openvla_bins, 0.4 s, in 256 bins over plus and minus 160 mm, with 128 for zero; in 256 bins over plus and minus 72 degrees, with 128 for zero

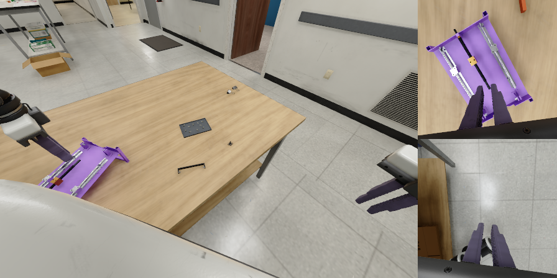R 410 167 372, 0 65 76, 49 67 -56, 17. L -458 51 460, -1 64 77, -78 -48 40, 17. Base. Head 18 50. Camera 540, 0 -65 -76

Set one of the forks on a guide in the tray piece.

128 128 128 128 128 128 33 191 110 139 127 154 159 33 128 128 128 128 128
